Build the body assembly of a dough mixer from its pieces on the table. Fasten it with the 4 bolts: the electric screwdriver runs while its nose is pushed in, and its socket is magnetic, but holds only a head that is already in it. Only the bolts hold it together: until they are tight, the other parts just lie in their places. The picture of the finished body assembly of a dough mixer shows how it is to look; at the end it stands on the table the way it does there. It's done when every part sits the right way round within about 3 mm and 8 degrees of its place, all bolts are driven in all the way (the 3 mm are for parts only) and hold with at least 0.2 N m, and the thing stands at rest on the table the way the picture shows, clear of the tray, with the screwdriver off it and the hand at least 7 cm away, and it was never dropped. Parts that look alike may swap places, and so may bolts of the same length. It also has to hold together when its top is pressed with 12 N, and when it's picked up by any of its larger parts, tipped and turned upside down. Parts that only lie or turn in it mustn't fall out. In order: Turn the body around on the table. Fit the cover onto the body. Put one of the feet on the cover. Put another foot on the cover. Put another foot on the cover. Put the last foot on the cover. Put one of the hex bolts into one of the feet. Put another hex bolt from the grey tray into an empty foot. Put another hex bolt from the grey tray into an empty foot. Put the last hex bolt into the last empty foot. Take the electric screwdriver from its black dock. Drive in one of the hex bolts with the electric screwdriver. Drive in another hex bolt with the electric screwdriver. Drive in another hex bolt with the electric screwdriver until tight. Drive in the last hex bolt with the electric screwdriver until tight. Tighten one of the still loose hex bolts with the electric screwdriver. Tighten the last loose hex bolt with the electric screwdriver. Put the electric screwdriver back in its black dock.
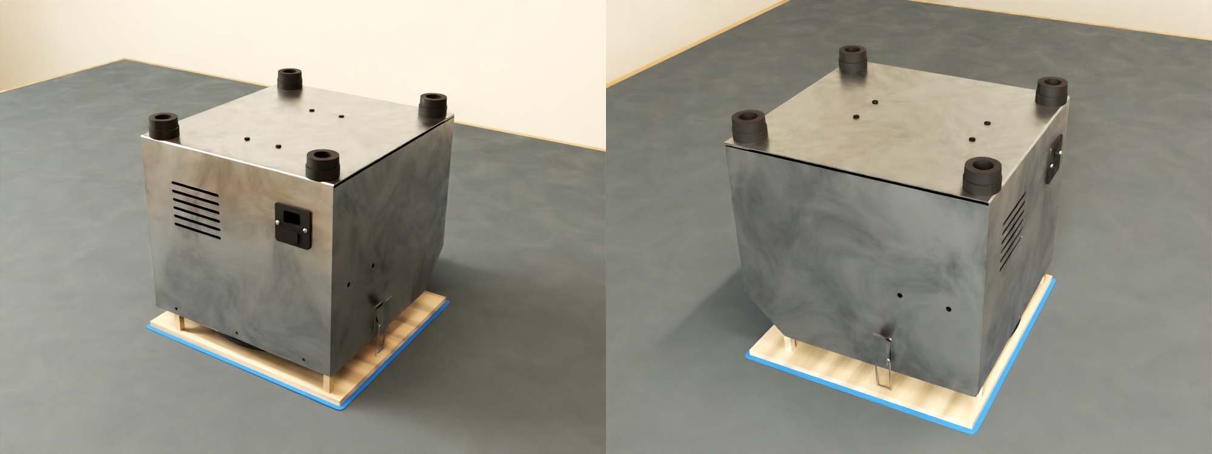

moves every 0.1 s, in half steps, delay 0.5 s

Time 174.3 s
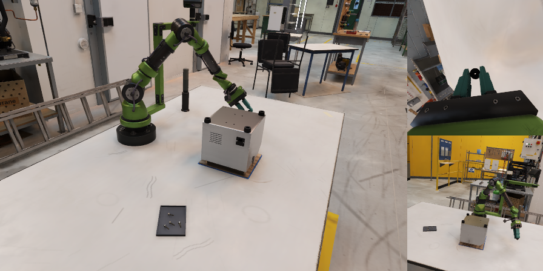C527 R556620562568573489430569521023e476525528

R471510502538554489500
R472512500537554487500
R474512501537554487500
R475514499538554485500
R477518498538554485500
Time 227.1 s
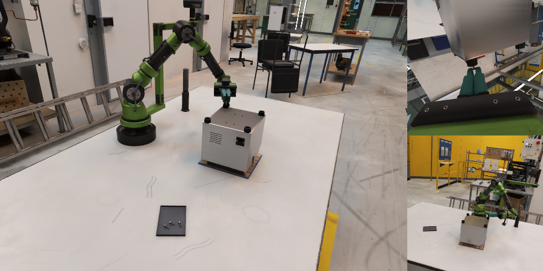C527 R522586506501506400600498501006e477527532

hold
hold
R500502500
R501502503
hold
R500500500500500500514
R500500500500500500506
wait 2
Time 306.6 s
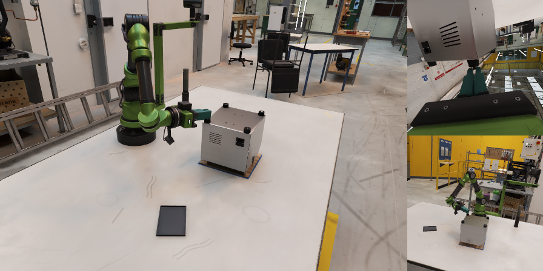C527 R505586469577512562437501578006e443519480

R500500500
R500496500
R503496503
R505498504
R505500504
R505500504
hold
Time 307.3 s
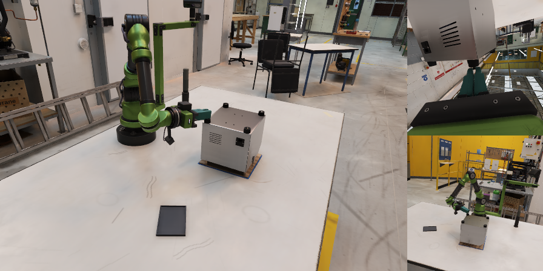C527 R505586469577512562437501578006e443519480

hold
hold
hold
hold
R497500497
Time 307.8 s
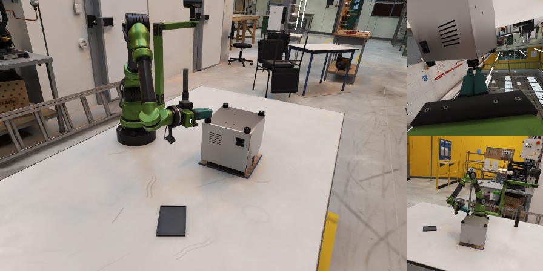C527 R506586470577512563437501578006e444519481

R494500493
hold
R498502499
R499504502
R499506502
R500504500
hold
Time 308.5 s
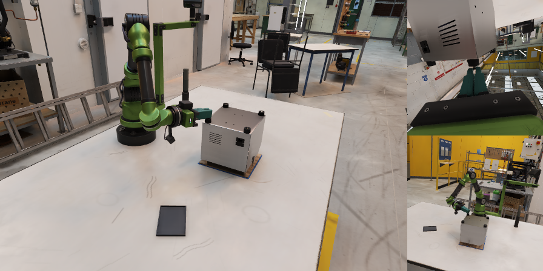C527 R505586469577512562437501578006e443519480

hold
hold
hold
hold
R498502499
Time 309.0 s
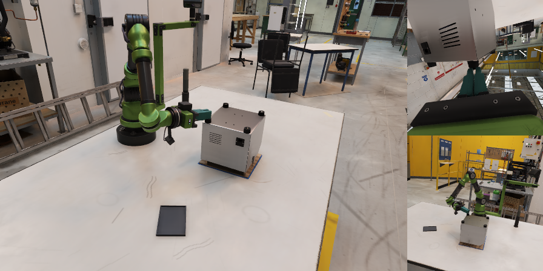C527 R505587469577512562437501578006e444519480

hold
R498502499500500500515
R498502499500500500506
hold
hold
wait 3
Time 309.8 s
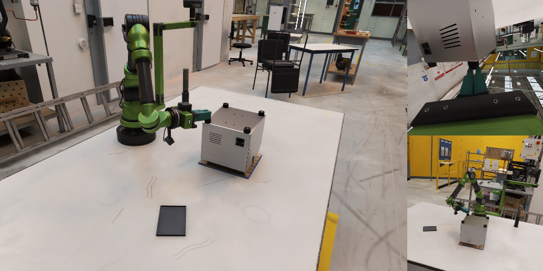C527 R505587469577512562437501578006e444519479

hold
hold
hold
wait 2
R500496500
R500490500
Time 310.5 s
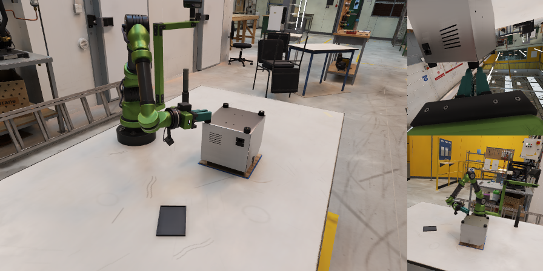C527 R505587469577512562437501578012e444520479

R494480493
R484470485
R480470484
R482476486
R488484491
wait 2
R500500500
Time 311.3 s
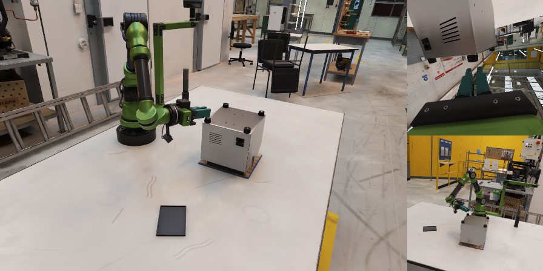C527 R502582467577512562437501578012e441518481

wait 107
R500500500500498500505
R499500513499496508500
R501498530496492516512
R503500559494484528500
R506504586491474539510
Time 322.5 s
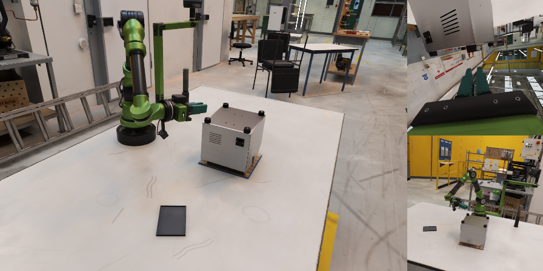C527 R500579466577512562437501578012e440517482

R506508605489468541500
R504510613488464536504
R501508614490460531500
R501506614491458524504
R499504613490456515500
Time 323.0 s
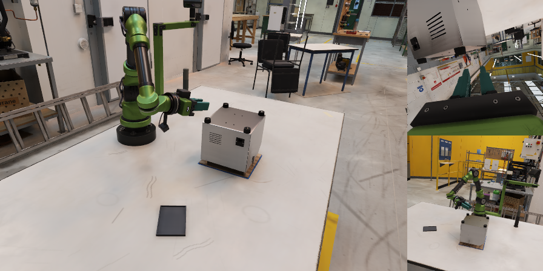C527 R501580478565529570429491569029e440513492

R497502613488456508504
R495500612487458501500
R492500610486460497504
R491498608485462494500
R489498605483462489504
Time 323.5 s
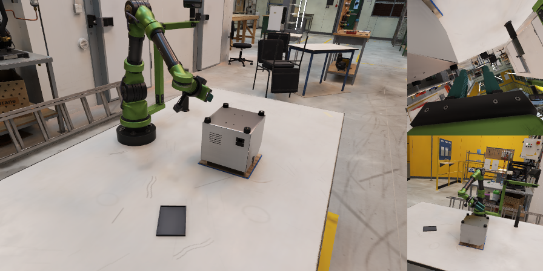C527 R502582508526549583412477541037e440509505

R486496604482464486500
R484494603480466486504
R482492602478468485500
R477490603478468485500
R474488601478470485500
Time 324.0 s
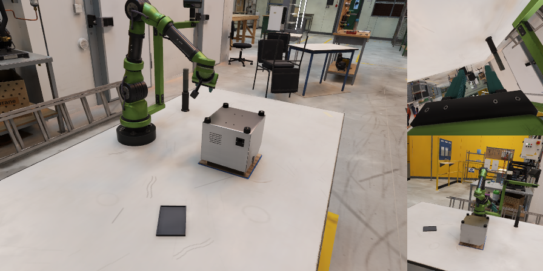C527 R500582535499560580402481512049e438508512

R472488601478474485503
R466486598480476486500
R461486596481476488500
R457486595480478490500
R456488592480482490500
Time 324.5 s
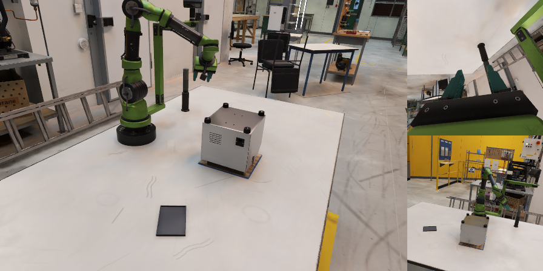C527 R495580563484576563402494483053e432507520

R456494580484486492500
R458502565488488493500
R470506544493492495500
R484508524496496499500
R494506510498498499500
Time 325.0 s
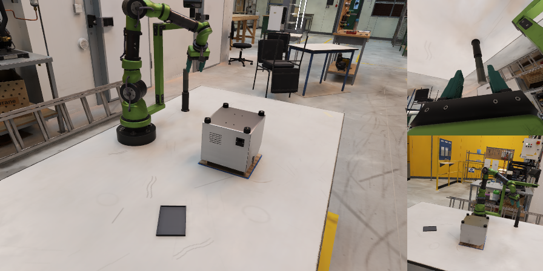C527 R484576592482589541408500461056e433507523

hold
hold
hold
hold
hold
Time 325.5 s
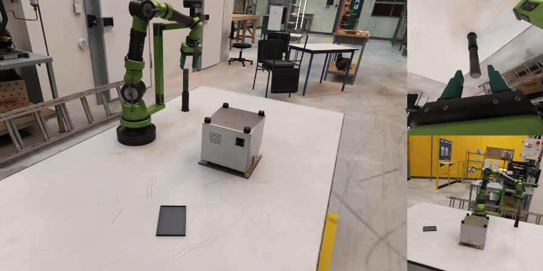C527 R477577602483593533411500454056e439508524

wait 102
R500504500500498500500
R500510504500490500500
R498520510500480500500
R496530516500472500500e555512502
R495540518502468501497
R495544518502474501507
R491546518501484498490
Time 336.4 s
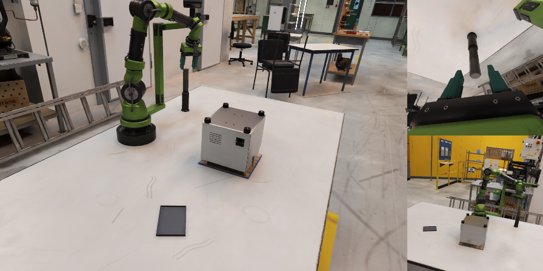C527 R477578602482593533412500453056e440508524

R489550517
R488548515500498500500e509506521
R489540511
R493530508e497502518
R496520505
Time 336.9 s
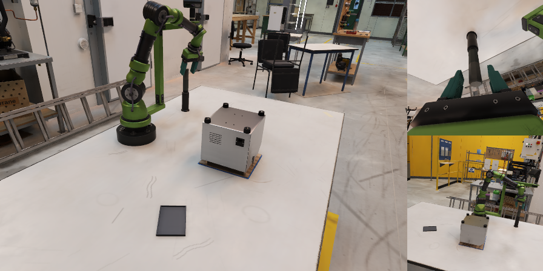C527 R476587607475592529425500434056e454512526

R496510505
hold
hold
R500500500500500500460
R500500500500500500460
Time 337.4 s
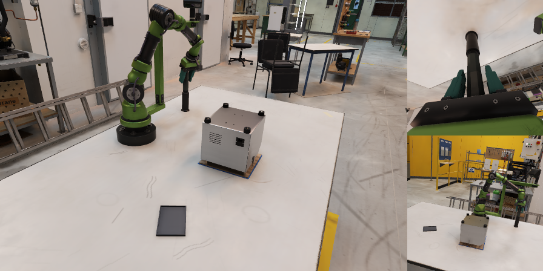C527 R473598610474593528427500432046e456513530

R500500500500500500460
R500500500500500500463
hold
hold
hold
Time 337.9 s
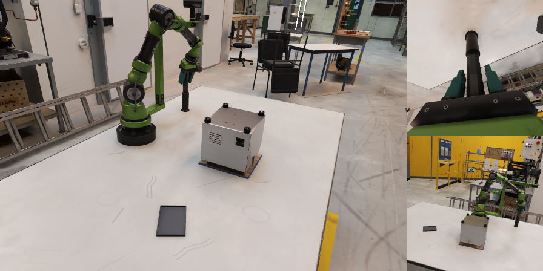C527 R473599610475593528427500432037e456513531

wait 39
R498496499
R498490499
R501476498502500501500
R501462498
R501452498504500500500
R501448496504500500500
R502450494506500502500
R500450494506500502500
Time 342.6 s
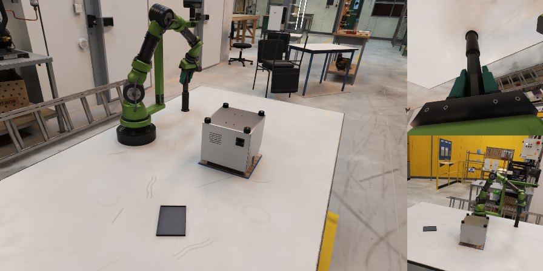C527 R472598610475593528427500432033e454513530

R500450489506500500500
R501452487508500501500
R501454485508500501500
R502454484508500501500
R507454475506504500500
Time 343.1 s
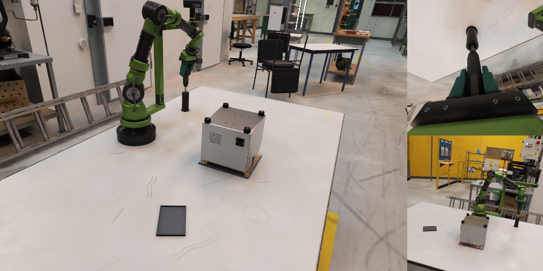C527 R473585609474591532426503432033e448510527

R515456461504508501500
R526462444499512502500
R536470428495518502500
R544476420493522502500
R547482417491524501500
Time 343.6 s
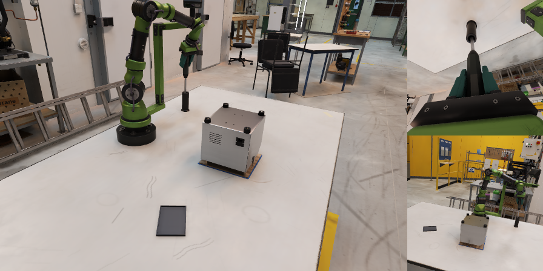C527 R473573605474588539426507433033e438508524

R549484416491524501500
R551482417493524502500
R555482418494526500500
R557484419494526500500
R557484419493526502500
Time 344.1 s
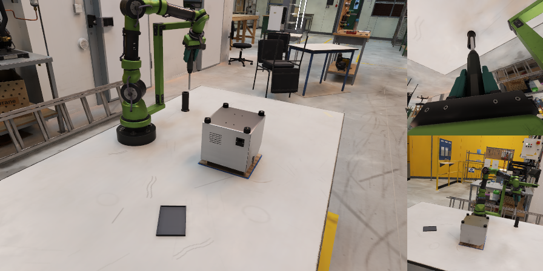C527 R481565590478589540418505443033e429507523

R557482419493528502500
R558482422496528500500
R557482424496528500500
R559480424496530500500
R560480422496530499500
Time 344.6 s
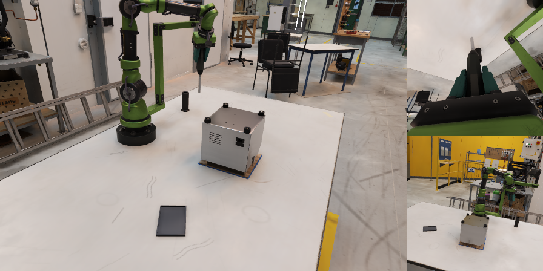C527 R496560566487591538406501466033e429507521

R562480423496530499500
R564480424496530499500
R565480426498532499500
R564480428500532500500
R567480427498532499500
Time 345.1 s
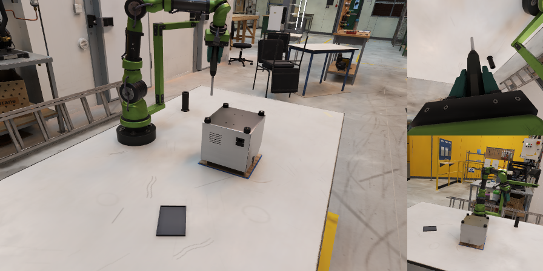C527 R512555544497593536400499492033e437508518

R567480427498532499500
R566480429501534498500
R567480432501536498500
R567480432501534498500
R569482432503534497500
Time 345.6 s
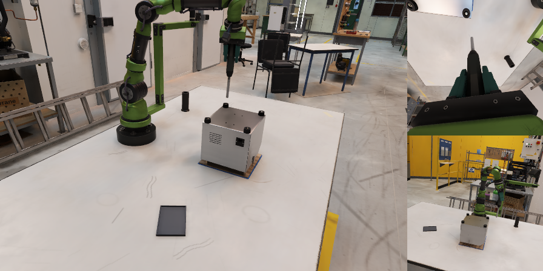C527 R529550524507594534402499521033e450511511

R563490436503532497500
R555498446503528497500
R540502462503522497500
R523504479501514498500
R510502491
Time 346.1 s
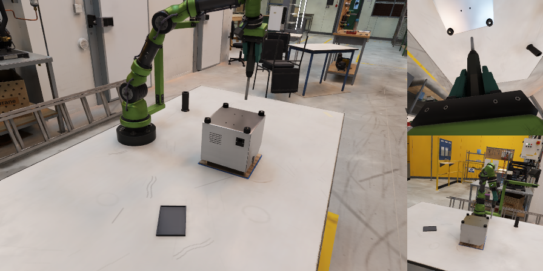C527 R547545505517594530414500550033e468520503

R503500499500502500500
hold
R500498500
hold
hold
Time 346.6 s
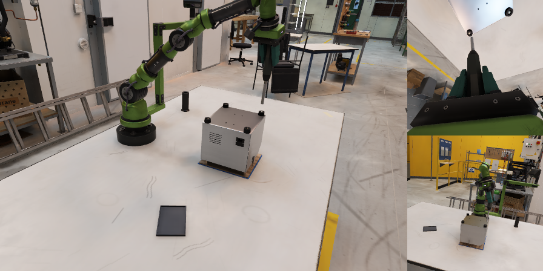C527 R558546494525593528426500567033e478530499

hold
hold
hold
hold
hold
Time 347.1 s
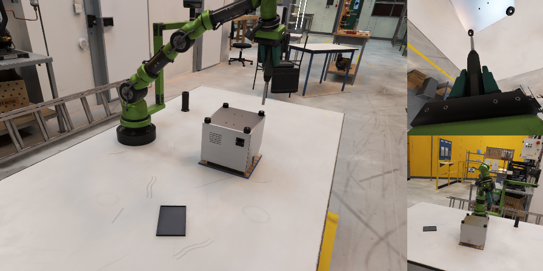C527 R558546494525593528426500567033e479530499

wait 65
R498506499
R499514497
R498520495497500501500
R498524493
R499520497499500502500
R499514497499500502500
R498506499
R498504499
hold
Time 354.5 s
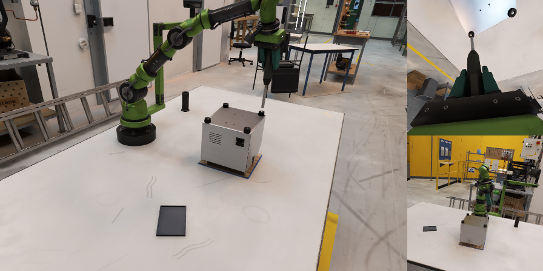C527 R558550493525593527426500567033e476527500

R500504500
R500504500
hold
R498506499
hold
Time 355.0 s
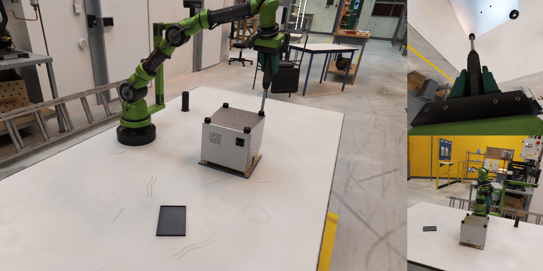C527 R558552493524593527426500567033e474526500

hold
hold
hold
hold
hold
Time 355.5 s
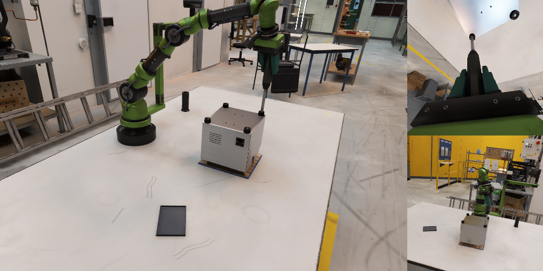C527 R558552493525593527426500567033e474525500

hold
hold
hold
R500504500
hold
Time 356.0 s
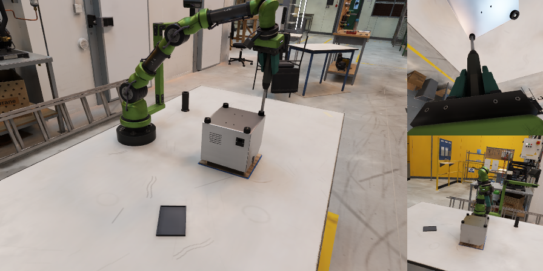C527 R558552493525593527426500567033e474525500

R497504501
hold
hold
hold
hold
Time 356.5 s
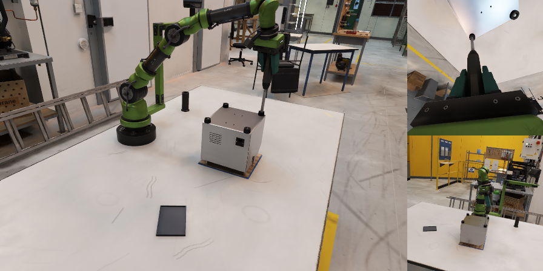C527 R558552493524593527426500567033e474525500

hold
hold
hold
hold
R500504500
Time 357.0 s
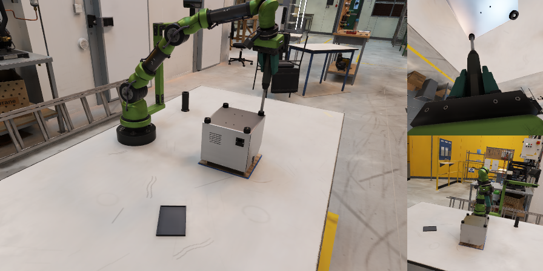C527 R557553493524593527426500567033e474525500

R500506500
R500506500
R500506500
R500506500
R500506500
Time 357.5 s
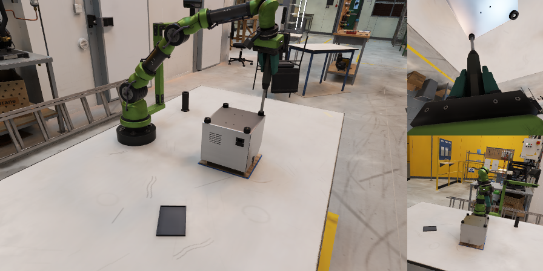C527 R557553493524593527426500567033e474525500

hold
R500506500
hold
R500506500
hold
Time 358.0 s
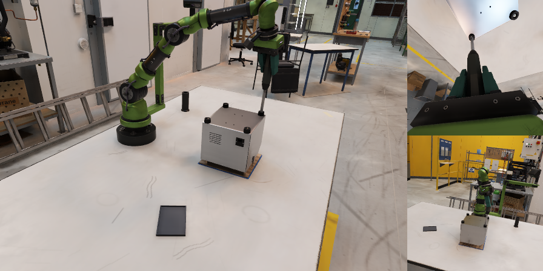C527 R557553493524593527426500567033e473525500

hold
hold
R500508500
hold
hold
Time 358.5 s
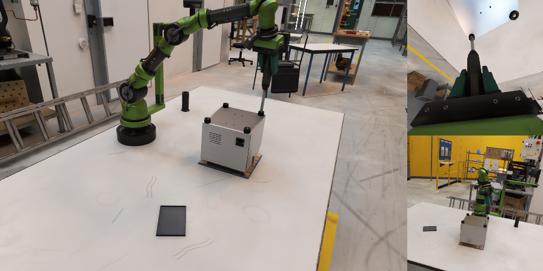C527 R557553493524593527426500567033e473525500

hold
hold
hold
hold
hold
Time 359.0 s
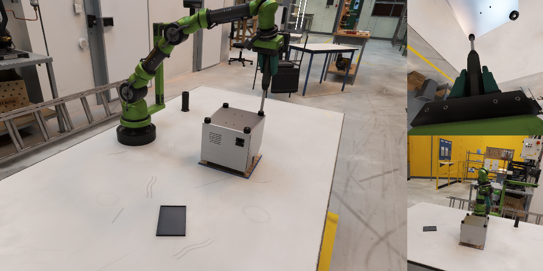C527 R557553493524593527426500567033e473525500

hold
hold
hold
hold
hold
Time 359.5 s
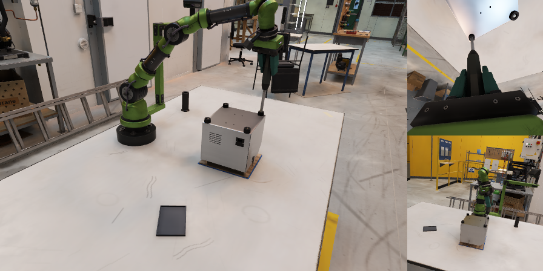C527 R557553493524593527426500567033e473525500

R502504501
R502502501
R502500501
hold
hold
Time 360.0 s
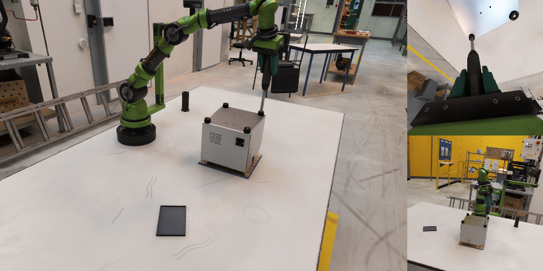C527 R557553493524593527426500567033e473525500

hold
hold
hold
hold
hold
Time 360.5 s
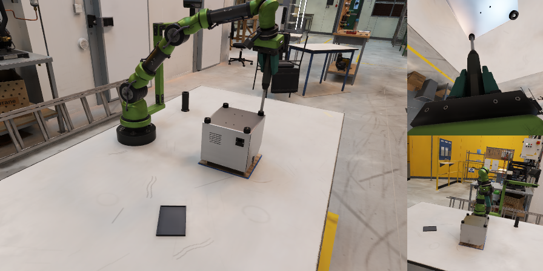C527 R557553493524593527426500567033e474525500

hold
hold
R500504500
R500506500
R502508501
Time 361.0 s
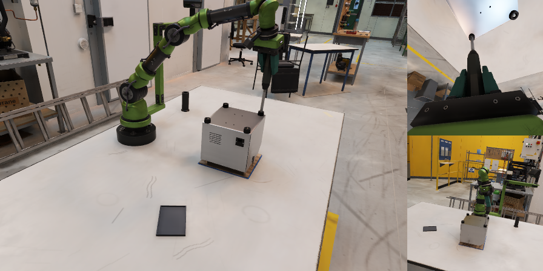C527 R557553493524593527426500567033e474525500

hold
hold
R500508500
hold
hold
R500506500
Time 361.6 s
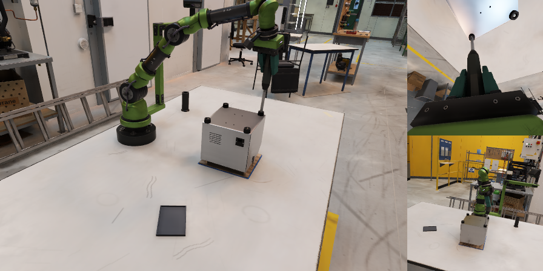C527 R558553493524593527426500567033e474525500

hold
R501506498
hold
hold
hold
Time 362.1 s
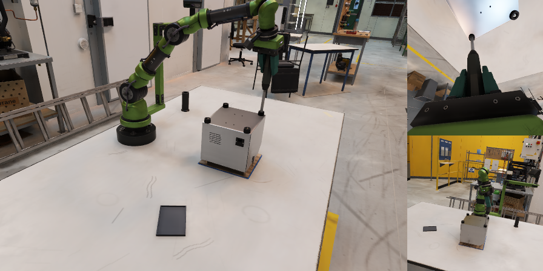C527 R557553493524593527426500567033e473525501

R503508499
hold
R502508501
hold
hold
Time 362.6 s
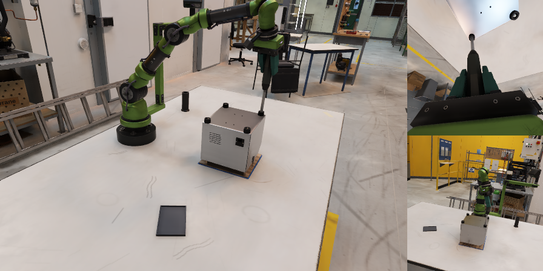C527 R557553493524593527426500567033e473525500

hold
hold
R499508502
hold
R500508500
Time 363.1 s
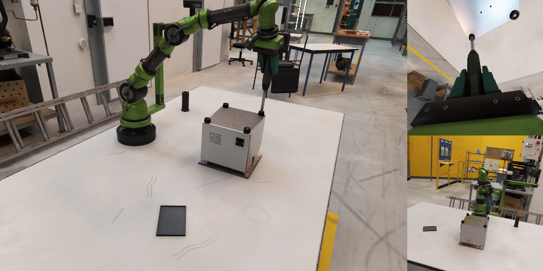C527 R558553493524593527426500567033e474525500

R501506498
R503504499
R502502501
R502502501
R502502501
